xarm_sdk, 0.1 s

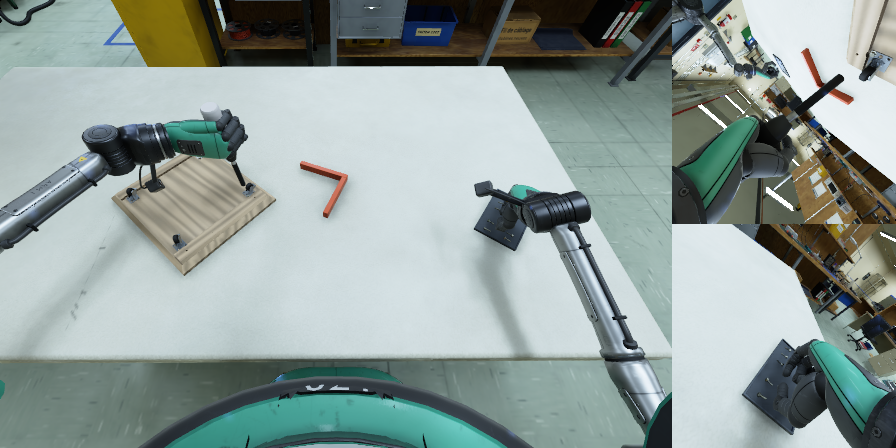R 472 -373 26, 7 -4 -100, 88 -47 8, 3, tips 18 34 106, 18 60 108, 7 44 74, -10 40 66, -21 39 60. L 593 192 195, 91 -42 -7, 42 89 15, 0, tips 35 -64 102, 20 -38 67, 5 -36 68, -10 -33 63, -22 -31 61. Base. Head 0 52. Camera 111 0 562, 54 0 -84, 0 -100 0
right.set_servo_cartesian([472.3, -372.6, 26.4, 175.4, -0.1, 61.6])
right.set_gripper_position(23)
right.move_thumb(17.6, 34.4, 106.4)
right.move_index(18.4, 60.1, 108.1)
right.move_middle(6.5, 43.9, 74.3)
right.move_ring(-10.0, 40.2, 65.8)
right.move_little(-21.4, 38.8, 59.7)
left.set_servo_cartesian([593.5, 192.5, 194.9, 115.4, 80.3, 90.4])
left.set_gripper_position(0)
left.move_thumb(34.7, -63.8, 102.4)
left.move_index(19.9, -37.7, 67.5)
left.move_middle(5.4, -36.1, 67.7)
left.move_ring(-9.5, -32.6, 63.1)
left.move_little(-22.0, -31.0, 60.8)
base.move(0.0, 0.0, 0.0)
head.move(0.1, 52.0)

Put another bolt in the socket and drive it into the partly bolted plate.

right.set_servo_cartesian([472.3, -372.5, 26.5, 175.4, -0.1, 61.5])
right.set_gripper_position(24)
right.move_thumb(17.6, 34.5, 106.4)
right.move_index(18.3, 59.4, 108.1)
right.move_middle(6.5, 43.9, 74.5)
right.move_ring(-10.0, 40.1, 65.8)
right.move_little(-21.0, 39.2, 59.1)
left.set_servo_cartesian([593.3, 192.5, 195.4, 116.9, 80.2, 91.9])
left.move_thumb(34.5, -65.6, 102.3)
left.move_index(20.9, -45.8, 54.7)
left.move_middle(4.7, -45.1, 60.6)
left.move_ring(-10.5, -41.6, 56.2)
left.move_little(-22.0, -39.0, 48.8)
base.move(0.0, -0.2, 0.0)
head.move(0.2, 52.0)
